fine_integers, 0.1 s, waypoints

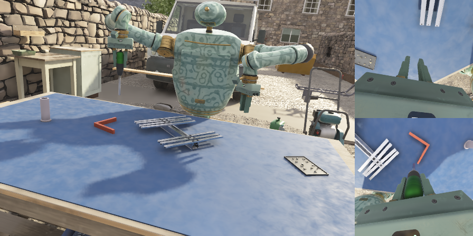R 480 -361 295, 0 0 -100, 31 -95 0, 34. L 480 231 162, 0 0 -100, -82 -57 0, 22. Base. Camera 1638 141 457, -94 -17 -31, -20 97 9
48020,-36109,29481,30997,4968,37,3449,47971,23063,16214,-27765,14621,20,2186,0,0,0

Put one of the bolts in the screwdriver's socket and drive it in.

47975,-36093,29522,31044,4970,27,2450,48048,23043,16155,-27847,14631,-61,2186,806,5487,-545
